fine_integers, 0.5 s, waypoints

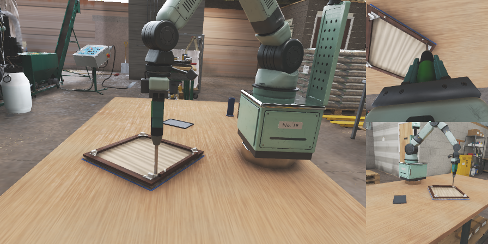R 412 210 193, 0 0 -100, -9 100 0, 35. Camera 373 879 396, -4 -96 -29, -100 3 5
41248,20996,19332,-1380,31361,-3,3502

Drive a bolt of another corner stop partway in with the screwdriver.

53683,14486,22789,-1376,31383,-2,2511
